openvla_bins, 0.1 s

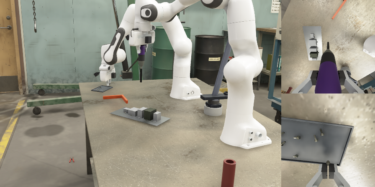R -231 -71 2248, 1 97 24, 29 -24 93, 3. L 7 -239 1730, -2 96 28, 58 -22 79, 37. Camera 1346, 1 -96 -27

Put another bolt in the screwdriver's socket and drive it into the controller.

129 120 122 124 146 127 18 128 128 128 128 128 128 0
